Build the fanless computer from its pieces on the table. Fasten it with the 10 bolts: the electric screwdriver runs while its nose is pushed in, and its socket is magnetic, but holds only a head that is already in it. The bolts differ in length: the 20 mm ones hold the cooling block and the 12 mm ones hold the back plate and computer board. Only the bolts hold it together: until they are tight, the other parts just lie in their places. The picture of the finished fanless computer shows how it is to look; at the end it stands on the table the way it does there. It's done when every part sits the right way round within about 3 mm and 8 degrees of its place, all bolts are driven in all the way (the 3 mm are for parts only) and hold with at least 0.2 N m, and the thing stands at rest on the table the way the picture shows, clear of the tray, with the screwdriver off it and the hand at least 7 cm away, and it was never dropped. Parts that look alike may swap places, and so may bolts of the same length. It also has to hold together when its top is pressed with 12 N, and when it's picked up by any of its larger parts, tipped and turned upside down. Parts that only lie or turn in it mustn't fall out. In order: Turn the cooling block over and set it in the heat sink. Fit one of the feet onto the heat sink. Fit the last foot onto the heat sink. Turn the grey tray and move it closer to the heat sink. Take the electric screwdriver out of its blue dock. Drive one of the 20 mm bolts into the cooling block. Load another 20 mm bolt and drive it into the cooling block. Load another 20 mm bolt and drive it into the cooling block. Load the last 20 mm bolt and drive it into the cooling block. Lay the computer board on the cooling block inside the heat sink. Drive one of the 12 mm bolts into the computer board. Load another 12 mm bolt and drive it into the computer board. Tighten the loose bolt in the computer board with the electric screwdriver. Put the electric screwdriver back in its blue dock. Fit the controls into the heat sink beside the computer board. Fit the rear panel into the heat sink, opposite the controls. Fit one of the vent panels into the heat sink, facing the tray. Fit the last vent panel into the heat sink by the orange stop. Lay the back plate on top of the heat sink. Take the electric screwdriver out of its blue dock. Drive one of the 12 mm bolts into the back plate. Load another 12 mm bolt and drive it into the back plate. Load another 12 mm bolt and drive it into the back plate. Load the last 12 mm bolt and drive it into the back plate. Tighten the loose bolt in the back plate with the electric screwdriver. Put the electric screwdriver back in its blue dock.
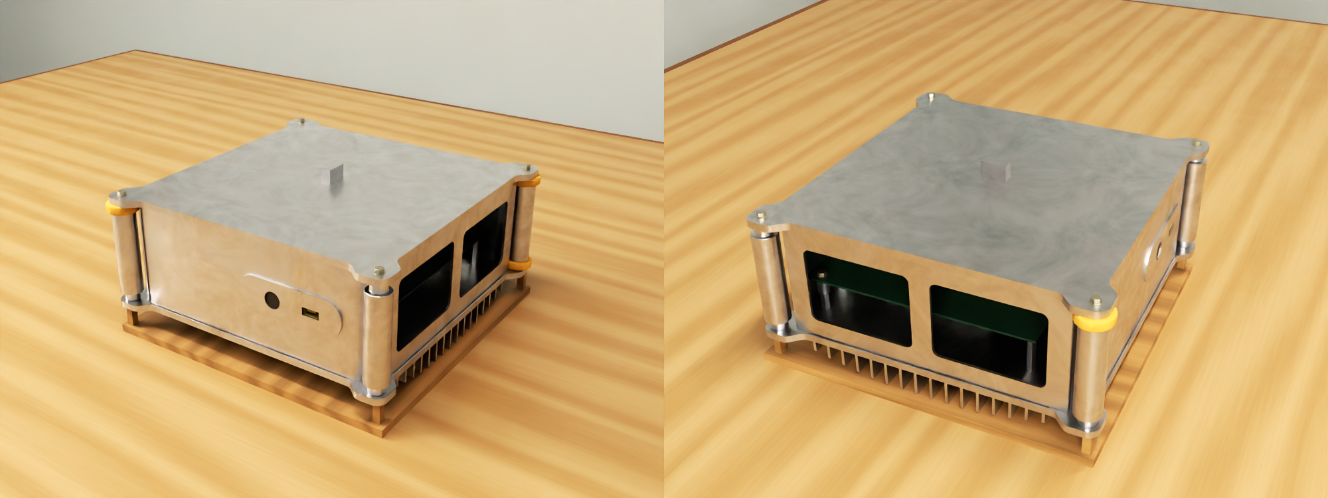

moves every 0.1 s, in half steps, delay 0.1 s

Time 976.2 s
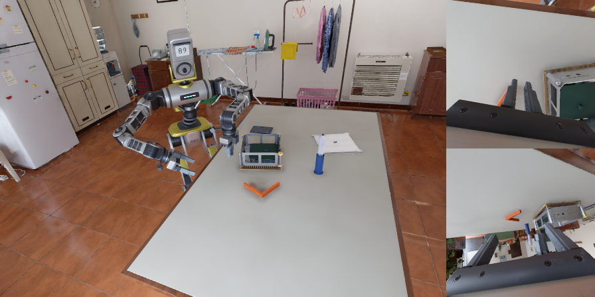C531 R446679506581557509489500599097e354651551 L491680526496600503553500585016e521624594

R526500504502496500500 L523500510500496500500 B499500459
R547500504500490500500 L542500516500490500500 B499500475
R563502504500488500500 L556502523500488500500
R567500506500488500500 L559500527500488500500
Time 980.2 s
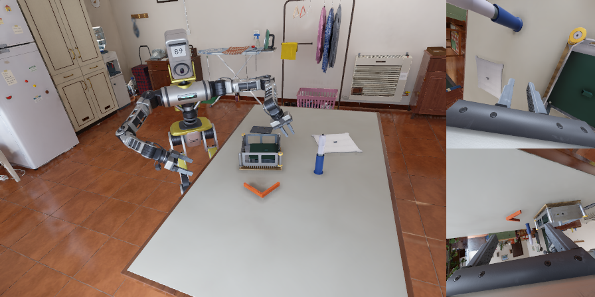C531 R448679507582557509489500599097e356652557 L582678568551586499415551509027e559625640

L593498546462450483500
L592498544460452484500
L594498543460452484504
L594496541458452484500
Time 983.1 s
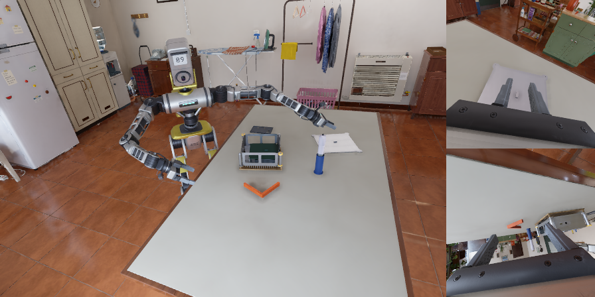C531 R447695507582557510489500599097e357667557 L653691602585553497496500400034e560647655

R500536500e495540494 L500534500e502536500
R500518500 L500518500
hold
hold
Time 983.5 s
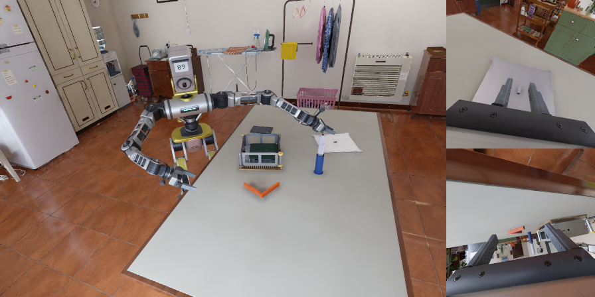C531 R448703507582557510489500599097e357675557 L653699602585553497496500400034e560654656

hold
hold
hold
hold
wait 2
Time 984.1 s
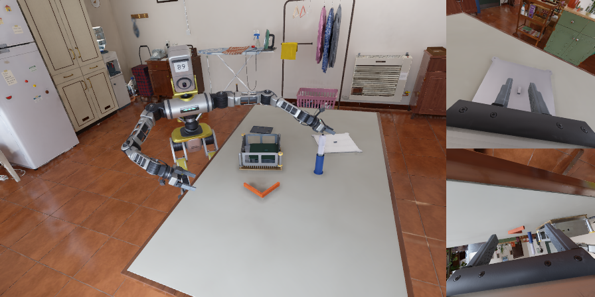C531 R447703507582557509489500599097e357674557 L653699602585553497496500400034e560654656

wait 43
L504508498
L514520495
L519530492
L521536492500502500500
L518536494
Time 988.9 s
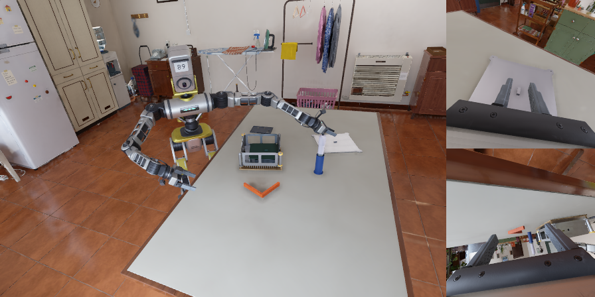C531 R447703507582557509489500599097e357674557 L656703601585553497496500400034e560656651

L512532497500502500500
L506526497
L502522500
L500520498
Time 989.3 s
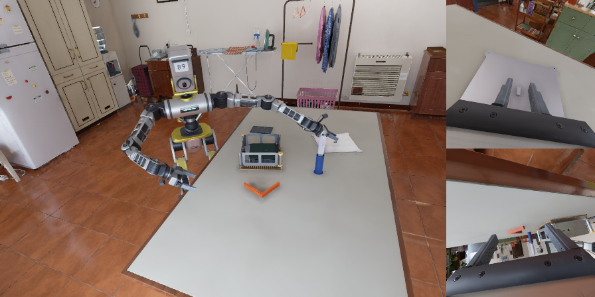C531 R447703507582557509489500599097e357674557 L659710600585553496495500400034e559659646

L500518500
L500516500
L502512500
L502508500
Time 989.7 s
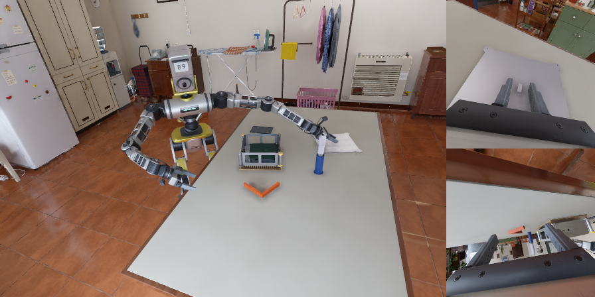C531 R447703507582557509489500599097e357674557 L659713600585553496495500400034e559661644

L500506500
hold
L500502500
L500500500500500500466
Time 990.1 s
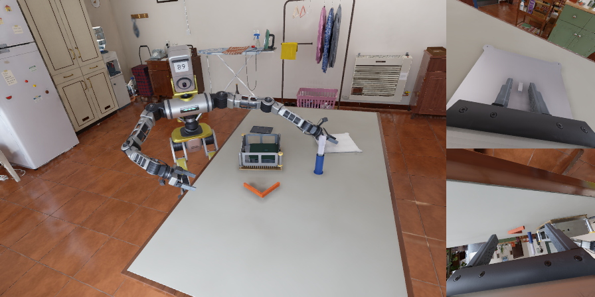C531 R447703507582557509489500599097e357674557 L659715600585553496495500400034e558662643

L500500500
hold
hold
hold
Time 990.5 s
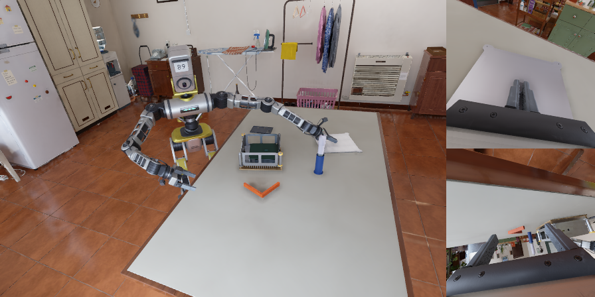C531 R447703507582557509489500599097e357674557 L659715600585553496495500400008e558662643

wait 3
L500498500
L500490500
L500480500
L496468502
L492460503
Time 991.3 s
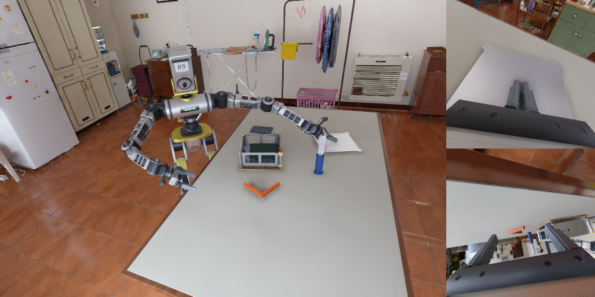C531 R448703507582557509489500599097e357674557 L659713600584554496495500400008e559661644

L490462503
L490468503
L494480503
hold
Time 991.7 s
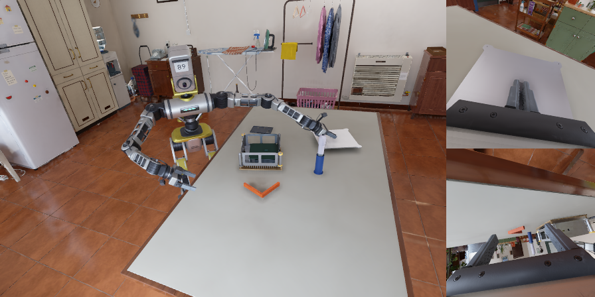C531 R448703507582557509489500599097e357674557 L657707601584554496495500400008e559658649

hold
hold
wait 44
R500496500 L500492500
R500484500e500484500 L500480500e500482498
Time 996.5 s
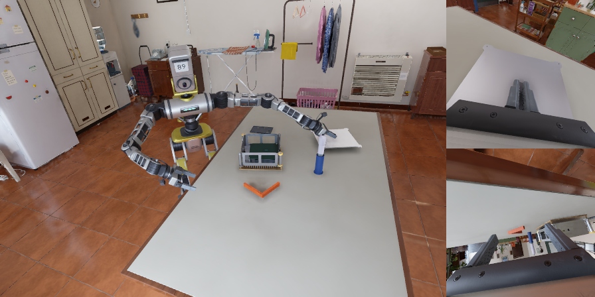C531 R448703507582557509489500599097e357674557 L657707601584554496495500400008e559657650

R500466500e500466500 L498462500e500464498
R498452500e500450500 L498446500e500450498
R498446500e500444500 L498442500e500444498
R498444500e500442502 L498440500e500442498
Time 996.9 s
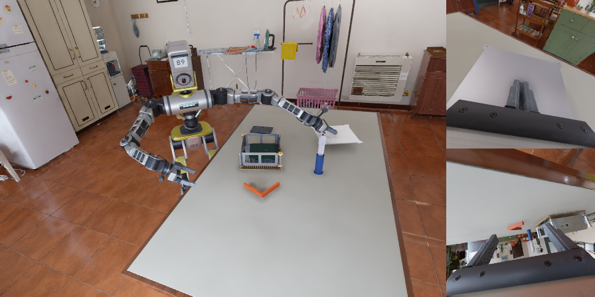C531 R448695507582557509489500599097e357668557 L657698601584554496495500400008e560651650

R498446500e502446502 L498442500e500446498
R498456500e502454504 L498452500e498456498
R500470500 L498466500
Re504486504 Le498488498
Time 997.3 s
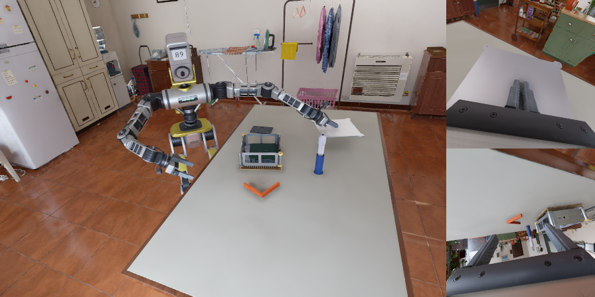C531 R448684507582557509489500599097e356657557 L657688601584554496495500400008e560639650

L500492500
hold
hold
hold
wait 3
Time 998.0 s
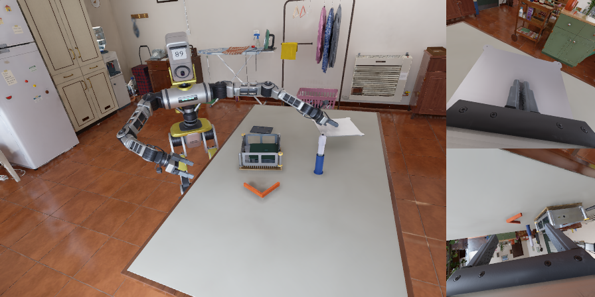C531 R448683507582557509489500599097e356655557 L657687601584554496495500400008e560638650

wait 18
R498496500 L498490500
R498486500 L492474499
R498472500 L484452498
R498462500 L478428498
R498458500 L474410498
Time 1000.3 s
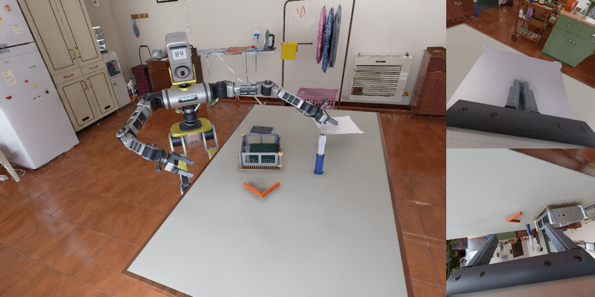C531 R448681507582557509489500599097e356654556 L656683600584554496495500400008e560637652

R500466502 L472398497
R500478502 L467392493502502498500
L461396492506504499500
R498496500 L453402490510508503500
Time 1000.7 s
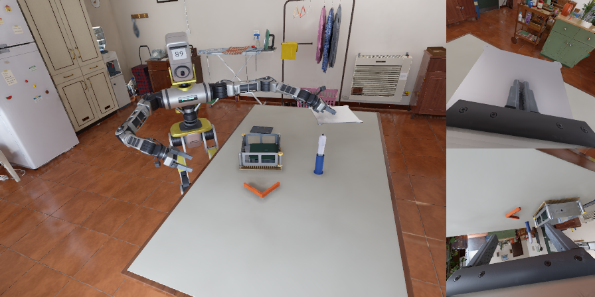C531 R448674507582557509489500599097e355651556 L650663600584554496495501400008e560633659

L439412488521518506500
L426424485535526509500
L414446484547536512500
L404468481556544515500
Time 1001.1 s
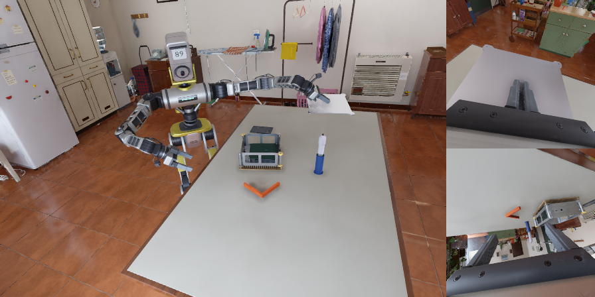C531 R448673507582557509489500599097e355651556 L637645598580559495482516403008e559631661

L402484481558548517500
L402494479558550517500
L402500481554554519500
L400502481552556519500
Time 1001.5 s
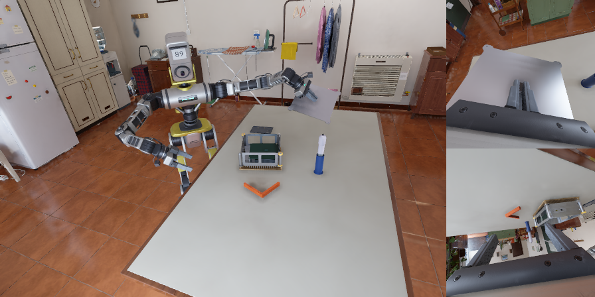C531 R448673507582557509489500599097e355651556 L617641594570571496448548429008e559630660

L400502481550558517500
L400502481548562518500e500486482
L402502481546564520500
L400502481544564520500
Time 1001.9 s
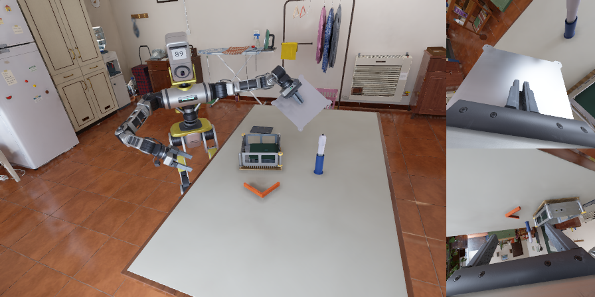C531 R448673507582557510489500599097e355650556 L596642590558582496420556478008e560629657

L402502483540566520500e498484476
L404500483538568519500e496470482
L404498483534570519500e494464482
L402500483532570519500
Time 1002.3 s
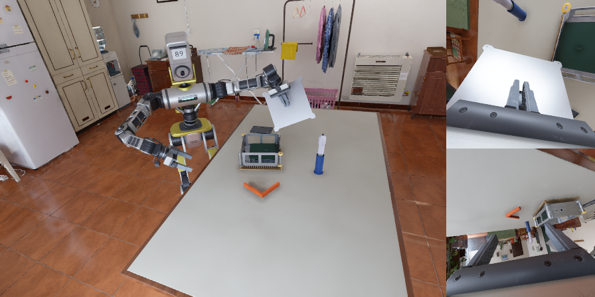C531 R448673507582557510489500599097e355651556 L576643587543590497416541535008e559625653

L398498483528570519500e494470476
L396496486526572520500
L398494485522574520500
L400496485520574520500
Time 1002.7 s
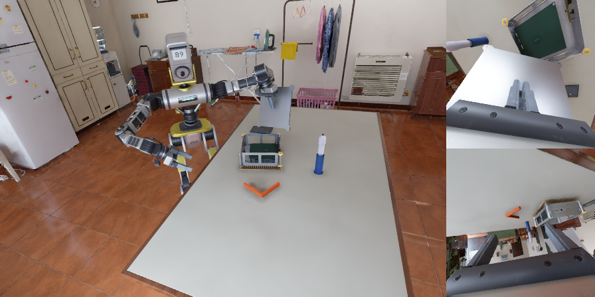C531 R448673507582557509489500599097e355651555 L555643583527596498442518579008e558618648

L400498485516576521500
L400500483512574521500e493482467
L396508484510568519500
L394518484506560518500
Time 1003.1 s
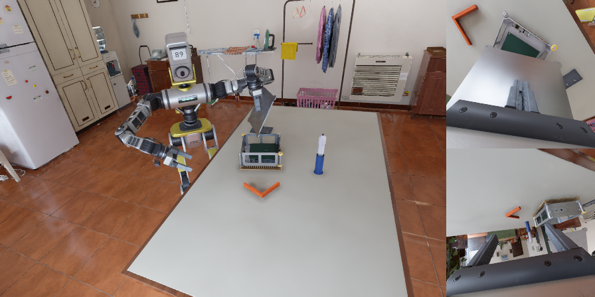C531 R448673507582557509489500599097e355651556 L534643580511599499492502600008e557615641

L398530483503544514500
L408536486503528508500e486492457
L429532491502514504500
L453522494
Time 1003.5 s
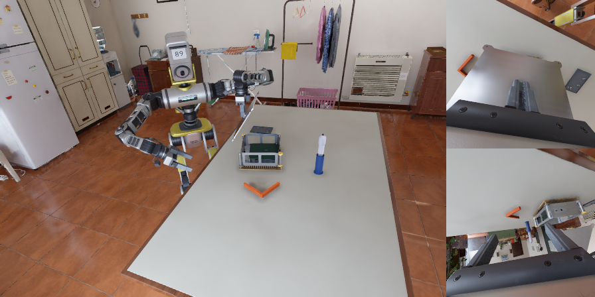C531 R448673507582557509489500599097e355651556 L513650576501600500525500597008e554614632

L476510498
L492502501
hold
hold
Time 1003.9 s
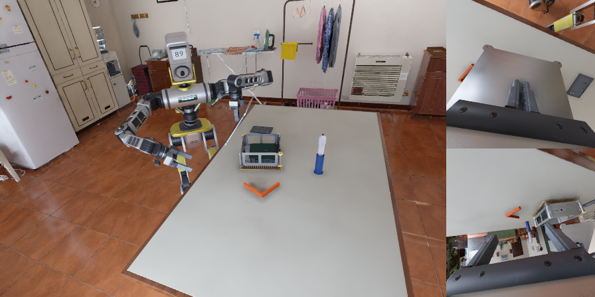C531 R448673507582557509489500599097e355651556 L507653576500600501527500596008e553613629

hold
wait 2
R504500502 L500496502 B500500505
R514500503500498500500 L507496507500498500500 B501500515
R531500505500494500500 L518496518500494500500 B503500529
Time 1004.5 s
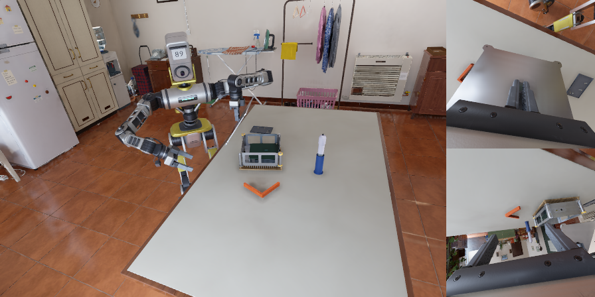C531 R450673507582557510488500599097e356651555 L508653577500600501526499597008e553614629

R547500508500490500500 L525496528500490500500 B504500541
R553500513500488500500 L525496532500490500500 B504500552
R550498515500490500500 L523496532500490500500 B505500561
R544498516498492500500 L519496530500490498500 B505501568
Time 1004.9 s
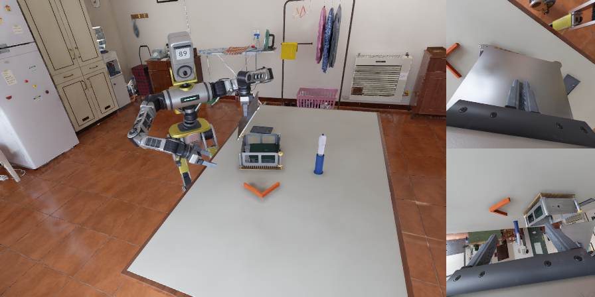C531 R478673513578557527467499595097e376651545 L522653592499600501506500600008e557616649

R536500515498492500500 L514496525500492498500 B506501573
R528500516500494500500 L508494521500494500500 B506500576
R517498510 L503494514 B506500576
B506500574
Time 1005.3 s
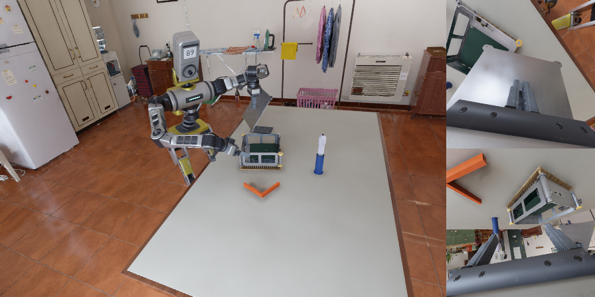C531 R515673529567557547443500582097e409650535 L535653618499600500478500598008e555618680

R498498498 B506501569
R489500493 L497496492502502498500 B505501563
R483498486500504500500 L497496484502504498500 B504500555
R476498476500506500500 L496496474500506500500 B504500545
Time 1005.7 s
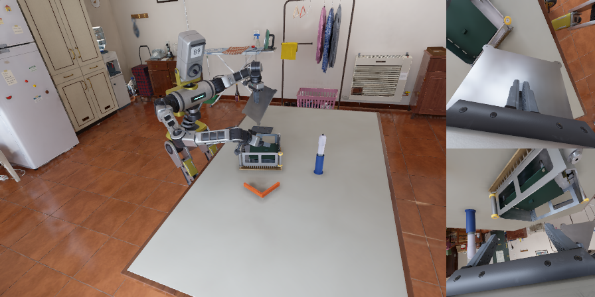C531 R538673546557557559428500569097e435650532 L540653637499600501460499592008e547618704

R471500467500508500500 L497494468500508500500 B503500532
R466502463500510500500 L496496462500510500500 B502500520
R462500461500512500500 L496496458500512498500e511482465
R462498461500510498500 L496494460500510498500
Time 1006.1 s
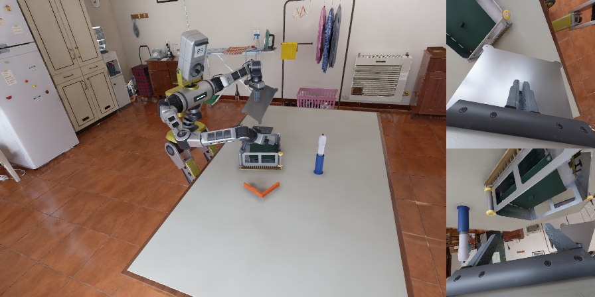C531 R541673548556557560427500568097e440650528 L541653639499600500458499591008e543616709

R471500469500508500500 L497494468500508498500
R482500484 L498496482
R493500495500502500500 L499496494500502500500
R498500498 L500496498
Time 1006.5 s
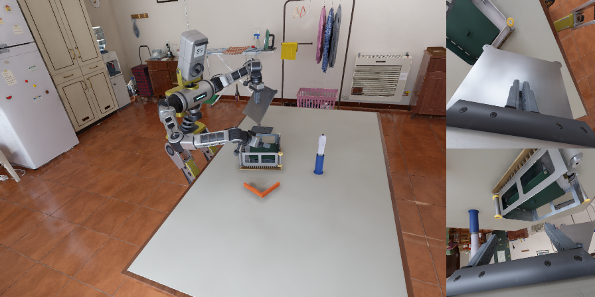C531 R535673542559557557430500572097e433651525 L541653633500600500463500593008e545614703

R498500498
hold
hold
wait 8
L508494503496494500500
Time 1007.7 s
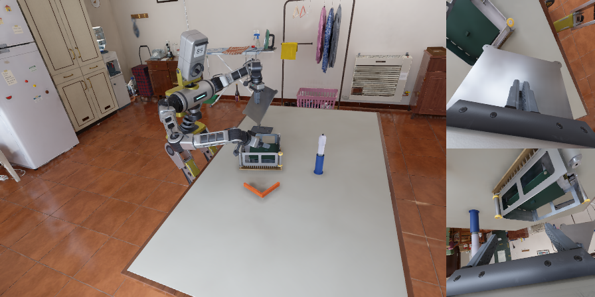C531 R535673542559557557431500572097e432651525 L541653633499600500463500593008e545614703

L523490510490486499500
L540484520482476502500
L555478527476466504500
L563480532475462508500
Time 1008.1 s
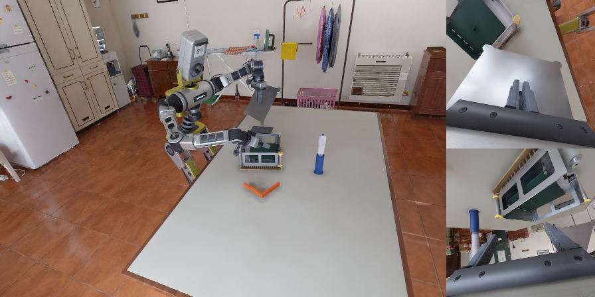C531 R535673542559557557430500572097e432651525 L545652635499600493454506588008e544616708

L565484534473462511500
L563490534473460511500
L563496534473460511500
L563504534473460511500
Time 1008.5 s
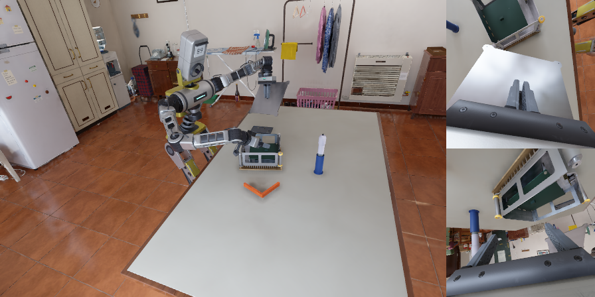C531 R535673542559557557430500572097e432651525 L559649642497596472429518569008e538622721

L565512534473460511500
L565520534473460509500
L564526536475460508500
L561534534475462508500
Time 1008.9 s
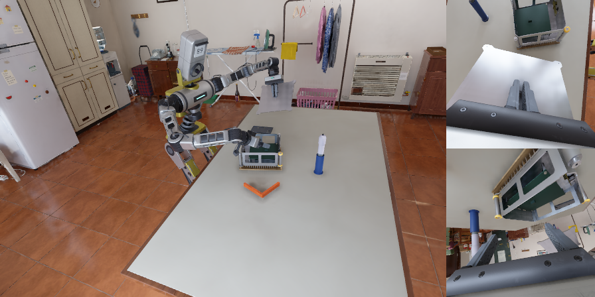C531 R535673542559557557431500572097e432651525 L573653649501587451411523540008e532628730

L559542533477464508500
L555548531478466506500
L553554527480468506500
L550560523482470506500
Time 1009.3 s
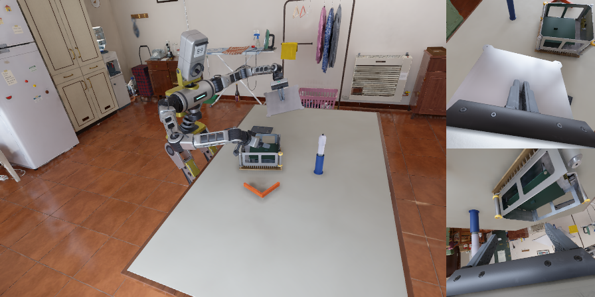C531 R535673542559557557431500572097e432651525 L587662656511578438403521509008e526632736

L546564524482472506500
L542564524482476506500
L542564522482478506500
L542564520482478506500
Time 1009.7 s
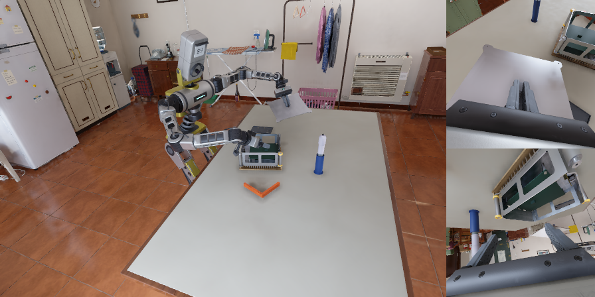C531 R535673542559557557431500572097e432651525 L597676661522569431402516485008e524634737

L540566522480478506500
L538564525481478508500
L540564524481478508500
L538562521482480506500
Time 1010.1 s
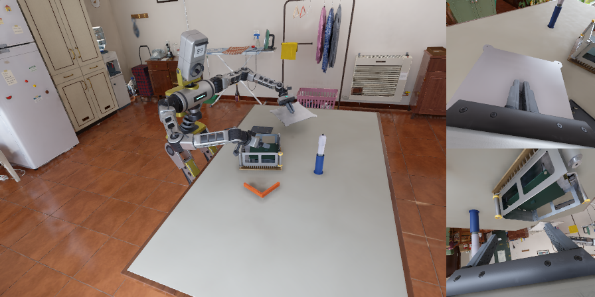C531 R535673542559557557431500572097e432651525 L607691666531560426406508467008e527635735

L530560515486486505500
L519554508490492503500e529514465
L508548501494496501500
L500542500
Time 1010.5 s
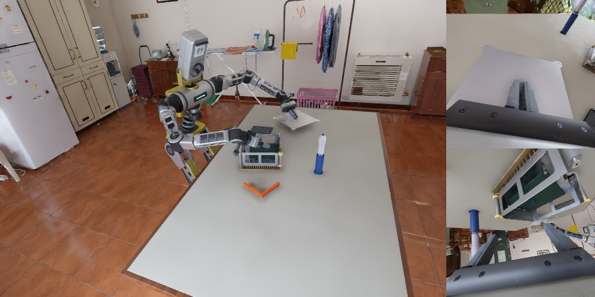C531 R535673542559557557431500572097e432650525 L614705670537553424410500456008e533638728

L498538500
L500526500
L498516500
L498506500
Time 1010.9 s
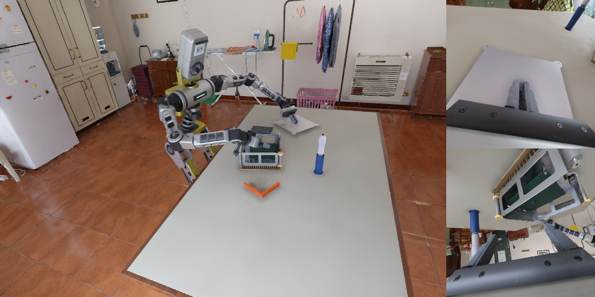C531 R535673542559557557431500572097e432650525 L614713670538553424411500455008e536642724

L500502500498500500500
L500502500
hold
L498498500498500500500
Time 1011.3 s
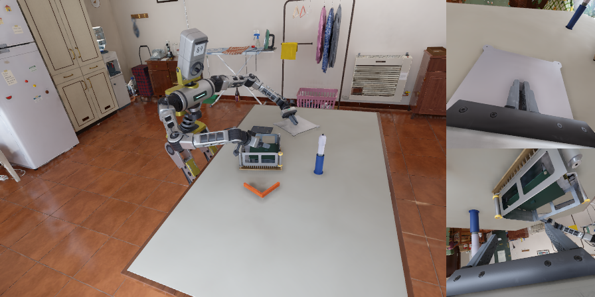C531 R535673542559557557431500572097e432650525 L614715670538553424411500455008e537643723

hold
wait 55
R488496501494498501500
R472492501488496503500 L500498500498500500526
R452486500479492508500 L500502500
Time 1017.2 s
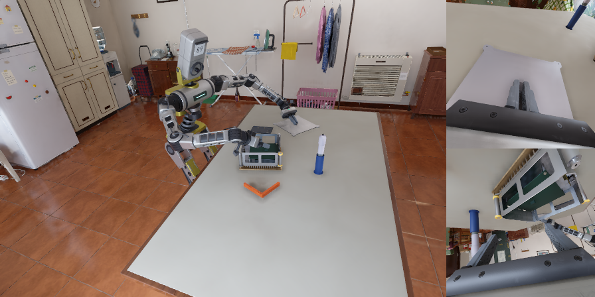C531 R534673542559558556430501571097e432650524 L614715670538553424411500455008e537643723

R432482502469486513500 L500502500500500500500
R418478502461482514500
R410476500459480516500 L500498500
R406474501461478518500 L500494502
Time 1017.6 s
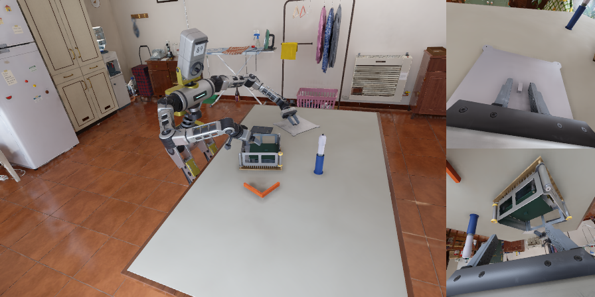C531 R521669542549573547424510564097e423643521 L614715670538552424411499455034e537643723

R403472499462476520500 L500488502
R403470499464474521500 L498478502
R406468501464474523500 L500466502500500502500
R406468501466474523500 L502456502499492514500
